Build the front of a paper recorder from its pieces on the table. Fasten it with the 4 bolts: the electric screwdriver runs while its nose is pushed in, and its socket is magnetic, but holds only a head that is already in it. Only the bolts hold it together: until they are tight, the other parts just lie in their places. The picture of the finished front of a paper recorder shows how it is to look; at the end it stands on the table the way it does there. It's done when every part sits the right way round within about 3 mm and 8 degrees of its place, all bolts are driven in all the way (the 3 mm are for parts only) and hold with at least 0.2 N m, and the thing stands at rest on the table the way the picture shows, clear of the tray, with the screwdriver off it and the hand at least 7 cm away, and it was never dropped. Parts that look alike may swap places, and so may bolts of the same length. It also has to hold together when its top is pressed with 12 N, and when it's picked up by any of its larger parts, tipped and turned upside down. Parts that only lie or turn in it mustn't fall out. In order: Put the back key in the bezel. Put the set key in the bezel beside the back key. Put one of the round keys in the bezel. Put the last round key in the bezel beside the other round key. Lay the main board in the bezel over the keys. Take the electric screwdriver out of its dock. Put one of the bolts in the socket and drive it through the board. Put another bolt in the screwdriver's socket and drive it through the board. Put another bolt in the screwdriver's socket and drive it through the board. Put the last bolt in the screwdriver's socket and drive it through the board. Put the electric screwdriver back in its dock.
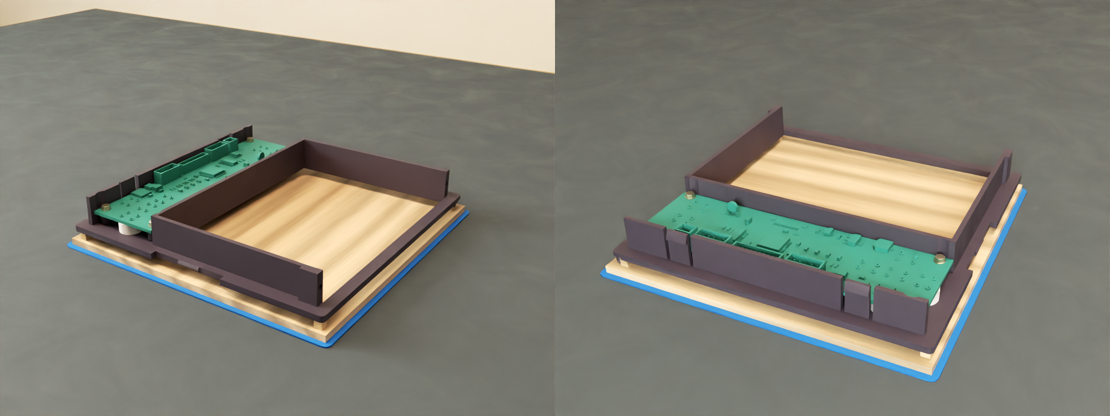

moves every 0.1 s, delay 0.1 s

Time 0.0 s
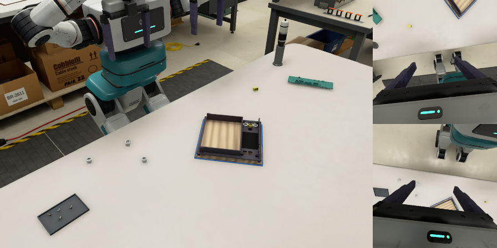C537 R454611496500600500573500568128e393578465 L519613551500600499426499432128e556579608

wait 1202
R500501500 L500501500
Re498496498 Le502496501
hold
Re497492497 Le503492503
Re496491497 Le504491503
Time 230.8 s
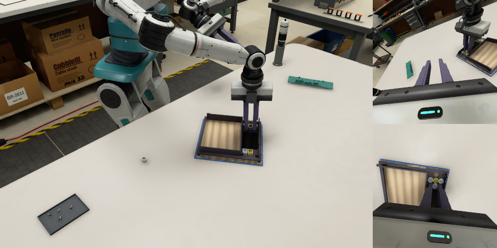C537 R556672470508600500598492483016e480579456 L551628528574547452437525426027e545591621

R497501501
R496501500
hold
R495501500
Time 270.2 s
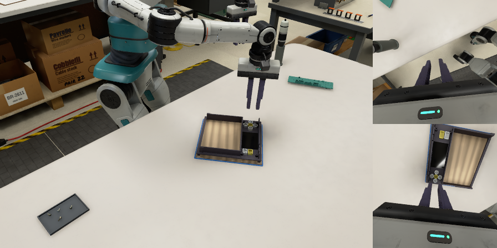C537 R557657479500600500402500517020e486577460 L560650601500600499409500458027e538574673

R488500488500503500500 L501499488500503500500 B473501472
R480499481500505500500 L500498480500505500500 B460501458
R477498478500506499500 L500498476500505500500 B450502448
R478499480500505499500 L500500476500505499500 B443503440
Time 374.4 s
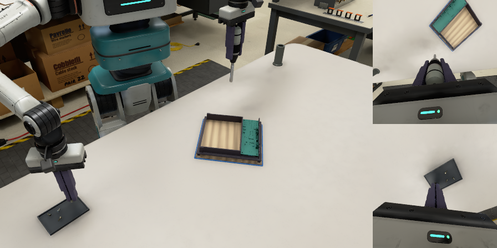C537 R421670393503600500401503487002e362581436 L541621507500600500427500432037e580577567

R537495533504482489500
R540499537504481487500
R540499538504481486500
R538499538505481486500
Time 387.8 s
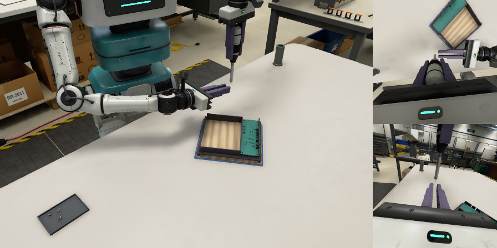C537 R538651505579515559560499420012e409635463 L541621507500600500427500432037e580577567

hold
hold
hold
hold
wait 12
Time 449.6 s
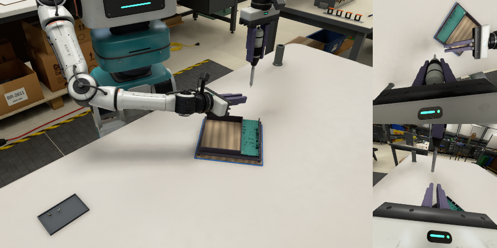C537 R550653487574535557561497421012e424621453 L558620499500600499416500446037e580573570

R496508462479498521500 L507513473500515500500
R496509463479498521495 L507518465500520500500
R496513469483498517500 L508520463500521499500
R497518478489499512500 L508520464499520499500
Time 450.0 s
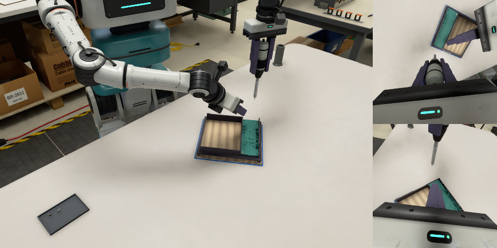C537 R549657470556571543566494425000e435597444 L561627487500600500405499469037e580576560

R498520489494500507500 L506520474499515499500
R499519497 L503520487499507499500
R500515500 L501517497499502500500
R501509501 L499511500
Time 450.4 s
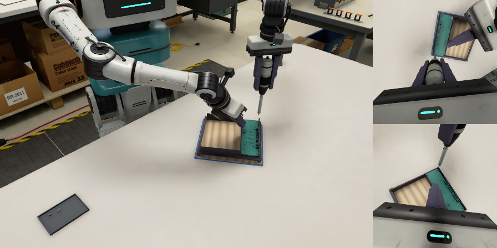C537 R548665466549579538566494425000e441595448 L563637478500600499401500486037e579580551

R501505501 L500507500
R499506501 L499506500
L500504500
hold
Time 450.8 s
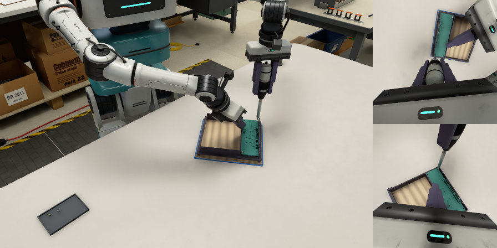C537 R548666466550578537566494425000e441596448 L562640478500600498401500486037e579581552

hold
hold
hold
hold
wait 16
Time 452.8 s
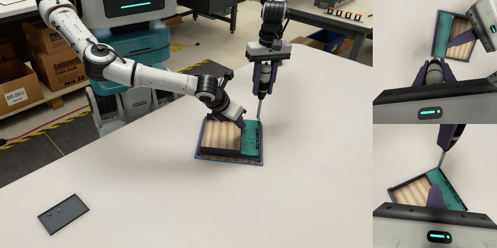C537 R548666466550578537566493425000e441596448 L562641478500600498401500486037e579582552

hold
hold
hold
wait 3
L500502499
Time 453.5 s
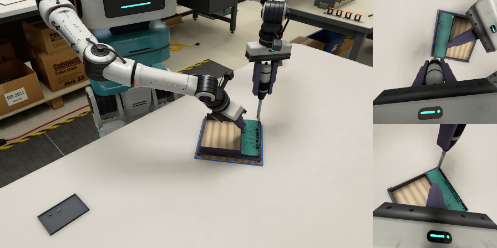C537 R548666466550578537566493425000e441596448 L562641478500600498401500486037e579582552

L500504499
L500504500
L500503500
L501502500
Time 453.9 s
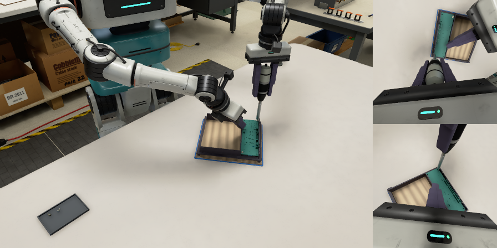C537 R548666466550578537566493425000e441596448 L562642478500600498401500486037e579582552

L500502500
hold
L499500500
hold
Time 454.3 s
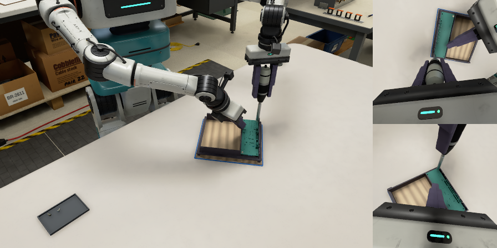C537 R548666466550578537566493425000e441596448 L562643478500600498401500486037e579583552

L499500500
L500501500
hold
L500500500
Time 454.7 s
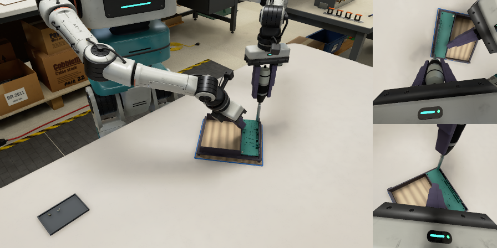C537 R548666466550578537566493425000e441596448 L562644478500600498401500486037e579583552

L500500500
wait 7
L501501500
L501503500
L501504500
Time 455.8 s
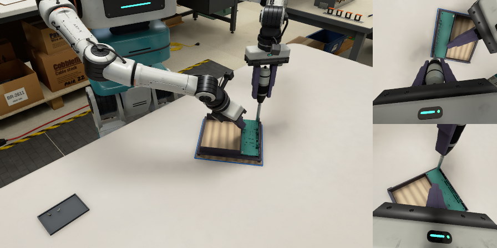C537 R548666466550578537566493425000e441596448 L562644478500600498401500486037e579583552

L500505500
L500506500
L500506500
L500506500
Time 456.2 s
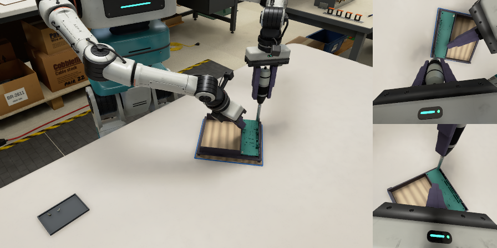C537 R548666466550578537566493425000e441596448 L562645478500600498401500486037e579583552

hold
hold
hold
L501505500
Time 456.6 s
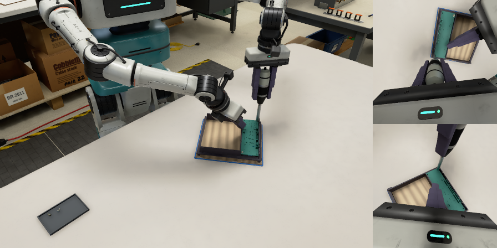C537 R548666466550578537566493425000e441596448 L562645478500600498401500486037e579583552

L500506500
hold
hold
hold
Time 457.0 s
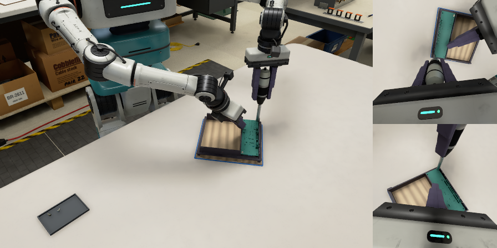C537 R548666466550578537566493425000e441596448 L562645478500600498401500486037e579583552

hold
hold
L500506500
hold
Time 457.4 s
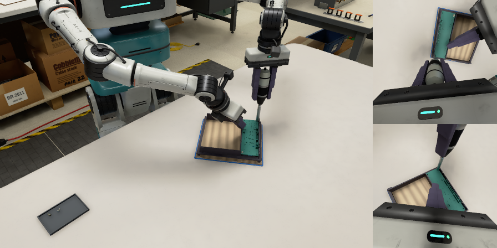C537 R548666466550578537566493425000e441596448 L562645478500600498401500486037e579583552

hold
hold
hold
hold
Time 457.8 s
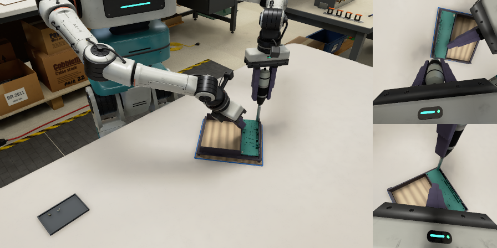C537 R548666466550578537566493425000e441596448 L562646478500600498401500486037e579583552

hold
hold
hold
hold
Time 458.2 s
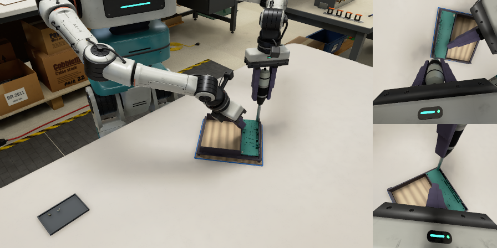C537 R548666466550578537566493425000e441596448 L562646478500600498401500486037e579583552

hold
hold
L500506500
hold
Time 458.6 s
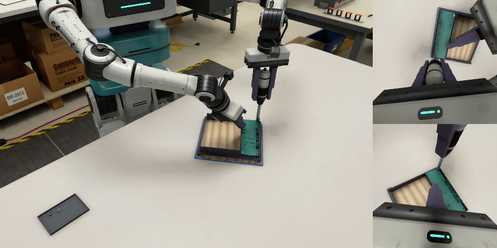C537 R548666466550578537566493425000e441596448 L562646478500600498401500486037e579583552

hold
hold
hold
hold
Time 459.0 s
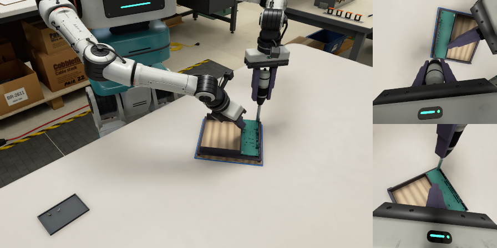C537 R548666466550578537566493425000e441596448 L562646478500600498401500486037e579584552

hold
hold
hold
hold
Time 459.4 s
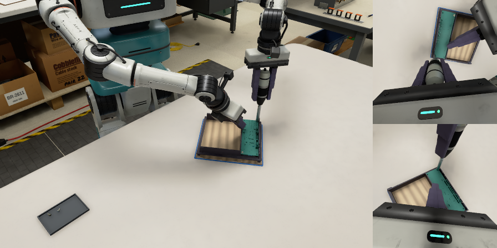C537 R548666466550578537566493425000e441596448 L562646478500600498401500486037e579584552

hold
hold
hold
hold
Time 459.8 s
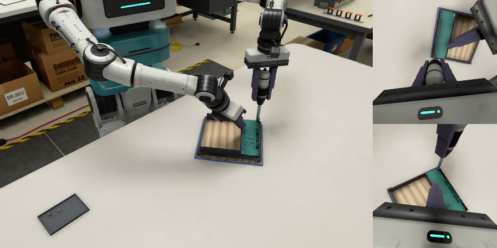C537 R548666466550578537566493425000e441596448 L562646478500600498401500486037e579584552

hold
L500503500
L500501500
L500501500
L500501500
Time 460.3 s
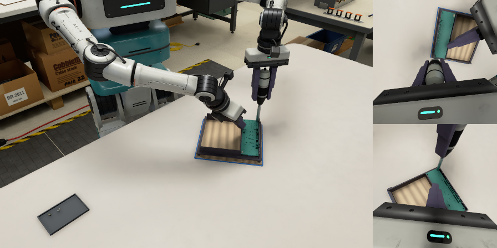C537 R548666466550578537566493425000e441596448 L562645478500600498401500486037e579583552

L500503500
L500505500
L500506500
L500507500
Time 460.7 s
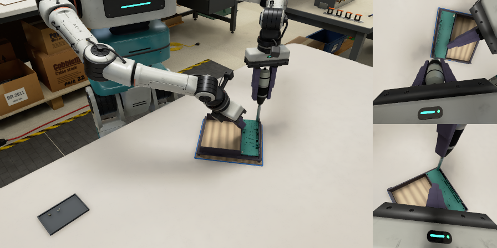C537 R548666466550578537566493425000e441596448 L562646478500600498401500486037e579583552

hold
hold
hold
hold
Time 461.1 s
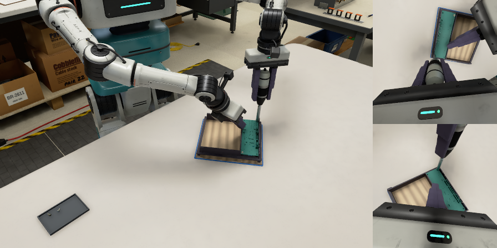C537 R548666466550578537566493425000e441596448 L562646478500600498401500486037e579584552

hold
hold
hold
hold
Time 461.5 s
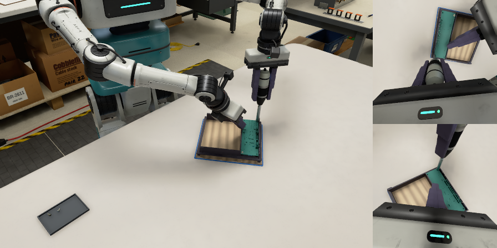C537 R548666466550578537566493425000e441596448 L562646478500600498401500486037e579584552

hold
hold
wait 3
L500503501
L499500501500500499500
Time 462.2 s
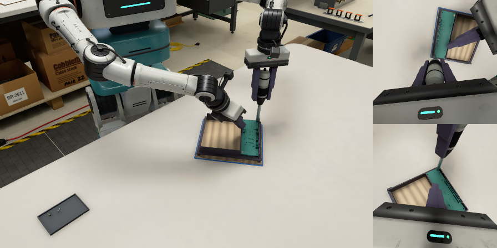C537 R548666466550578537566493425000e441596448 L562646478500600498401500486037e579584552

L498498501500500498500
L498498500500501498500
L499497500
L499495500
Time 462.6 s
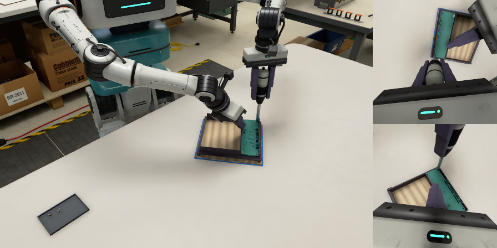C537 R548666466550578537566493425000e441596448 L561645478503600498401503486037e579583552

L500493500
L500492500
L500490500
L500488500
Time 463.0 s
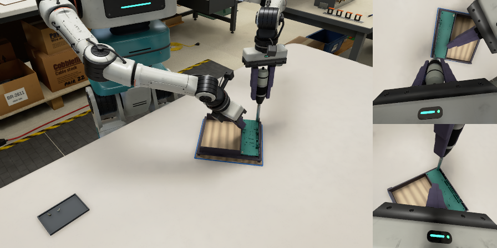C537 R548666466550578538566494425000e441596448 L561645478503600498401503486037e579583552

L500487500
hold
hold
L500500499
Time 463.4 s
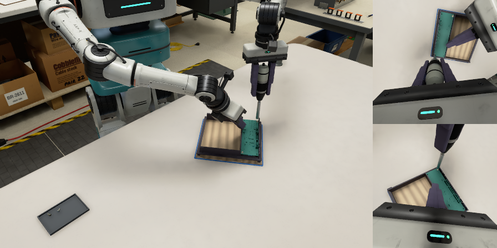C537 R548667466550578537566493425000e441596448 L561642478503600498401503486037e579582552

hold
hold
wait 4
L501499500500500499500
hold
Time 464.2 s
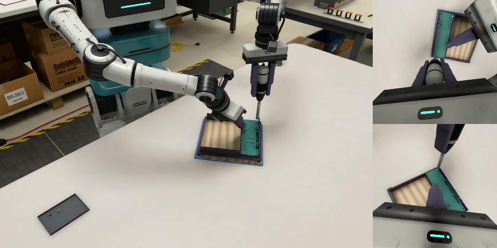C537 R548667466550578537566493425000e441596448 L561642478503600498401503486037e579582551

hold
hold
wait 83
R499499501 L500492500500500501500
R499489501 L501483500500500502500
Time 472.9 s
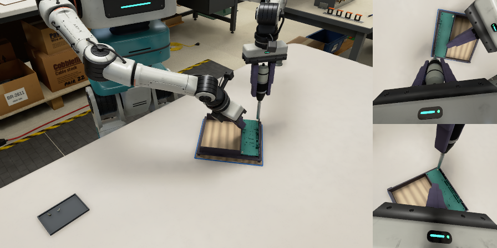C537 R548666466550578537566493425000e441596448 L561642478504600498401503486037e579582551

R495477498501502502500 L498475494500501502500
R490471494502504503500 L491473486501503502500
R477480486506509507500 L482478475501507502500e495492469
R464493479510515511514 L475486466500510501500
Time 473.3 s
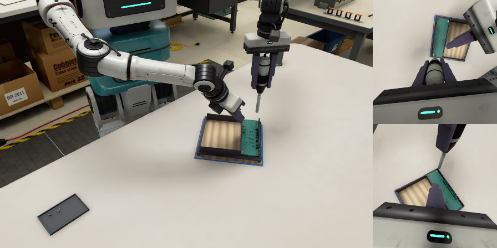C537 R543657463548580537561501420000e436589442 L558631472500600499400500492037e578579544

R457500476511518514509 L472491463500510500500
R456502476511518514500 L471492462499510499500
R456501476511518514500 L471491461499510500500
R456502477510518514513 L471489461499511500500
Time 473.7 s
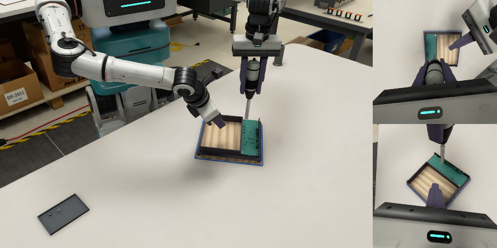C537 R524657453542583538534525409008e422586434 L545627456499600499400499508037e571578525

R456503476510518515500 L470490461499511500500e477490461
R456504475509518515500 L470491461499510500500
R457502475509519514500 L470491461499510500500
R457501476508519514507 L470491462499511500500
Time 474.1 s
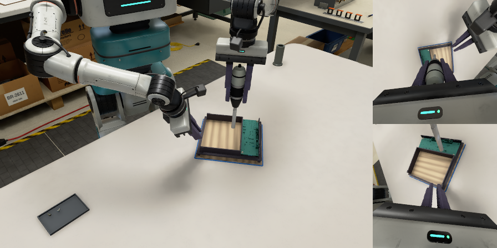C537 R507659443536585539505540408013e412584431 L533624441499600499402499522037e563575511

R457500476508519515500 L473492465499510500500
R457500476507519515500 L477493469499508500500
R456500476507519515500 L483494476499506500500
R456501475507519515506 L488496483499504499500
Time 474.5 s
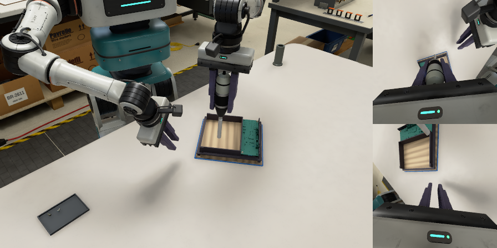C537 R488659432529587539469547418020e401580429 L522621426498600499406499535037e548571497

R457501475506520515500 L494497491499502499500
R457501475505520515500
R456501476505519515500
R455501476505519515506
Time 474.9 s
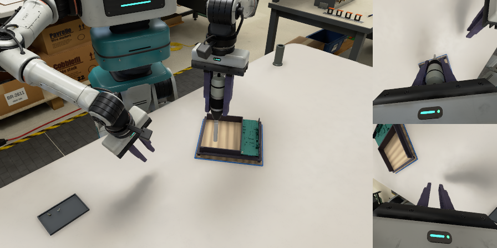C537 R468659421521589540436544437026e391578429 L520620423499600499407500538037e542570494

R453501476504520515500 L500499500
R453501475503520515500
R455502475503520515500
R457503476503520515508
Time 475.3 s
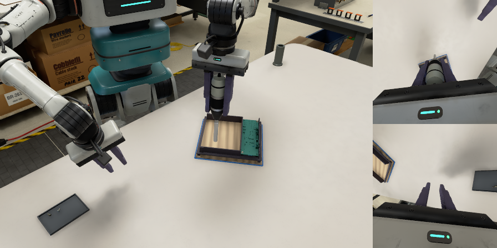C537 R445660409513590541410528467032e383575429 L520620423499600498407500538037e543570494

R457503476502520515500
R457501476502520515500
R458504476501518514500
R460508477501515512500
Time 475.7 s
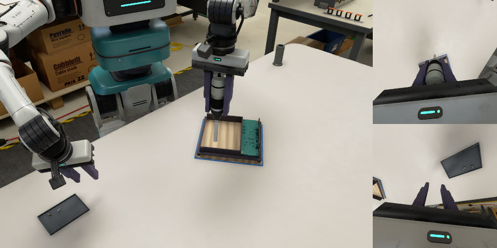C537 R428661400506591541401510494040e381575430 L520620423499600498407500538037e543570494

R465512480501509508500
R471515482500504504500
R479515487
R486512491
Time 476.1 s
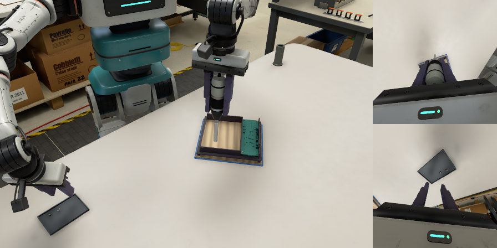C537 R413666392503591542400500506040e384580429 L520620423499600499407500538037e543570494

R493506495
R498502498
hold
hold
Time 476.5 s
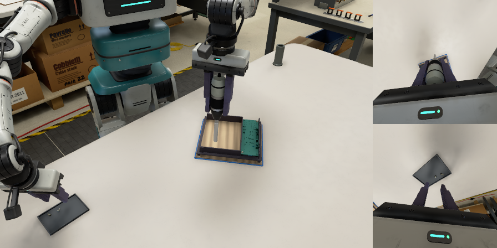C537 R411669390502591541400500506040e387583429 L520620423499600499407500538037e543570494

hold
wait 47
R500504500500499500469
R500510499500498500500
R500513499500498500500
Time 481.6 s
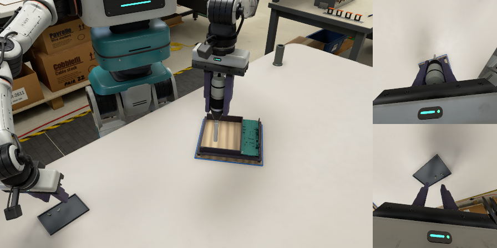C537 R411669390502591541400500505040e387583429 L520620423499600499407500538037e543570494

R500512500500498500500
R500509500
R500507500
R500504499
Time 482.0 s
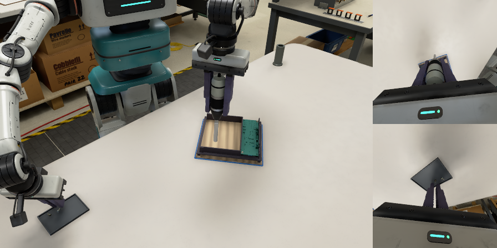C537 R411674390501591542400500502007e392587430 L520620423499600499407500538037e543570494

hold
hold
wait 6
R501500500
R501501500
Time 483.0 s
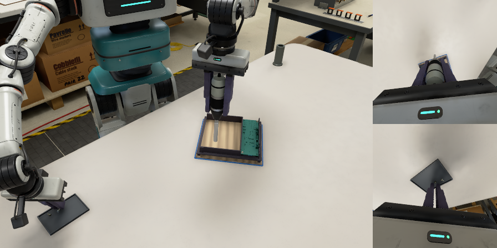C537 R411675389501591541400500503007e393588430 L520620423499600499407500538037e543570494

R501503500
hold
hold
R500500500
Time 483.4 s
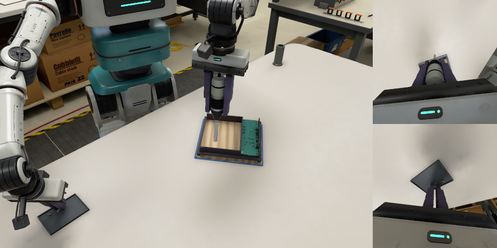C537 R411676389501591542400500502007e394589430 L520621423499600499407500538037e543570494

R500500500500500500503
R500500500500500500503
R500500499498500500503
R502501496493500500497
R502501494490500500500
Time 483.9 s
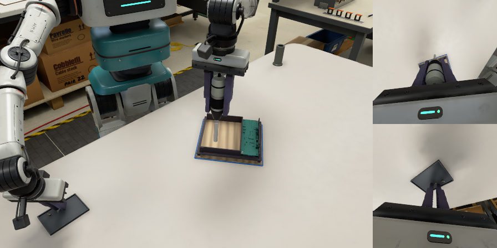C537 R411676389501591540400500502010e393588430 L520621423499600499407500538037e543570494

R504501494488500500500
R504501495488500500500
R503501496488500500497
R501501497487500500500
